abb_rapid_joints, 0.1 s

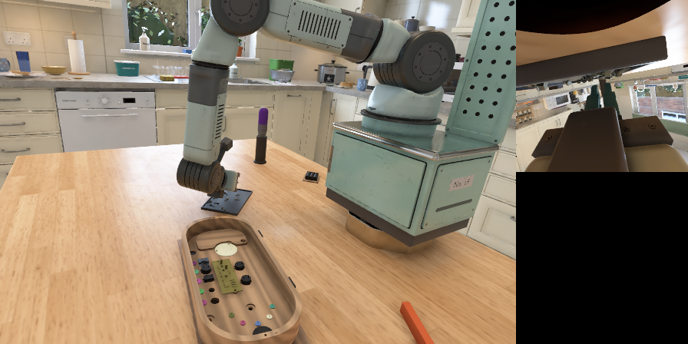R joints 20 73 -1 102 -65 66 -5, 264 -325 35, -61 -66 -43, 73 -68 0, 11. Camera 606 414 370, -47 -81 -35, -87 48 7
MoveAbsJ [19.6,73.2,-0.7,101.6,-64.7,65.9,-5.5], vmax, fine, tool0;
g_MoveTo 11.3;

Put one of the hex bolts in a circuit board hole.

MoveAbsJ [19.6,74.0,-0.9,100.8,-64.8,65.8,-5.5], vmax, fine, tool0;
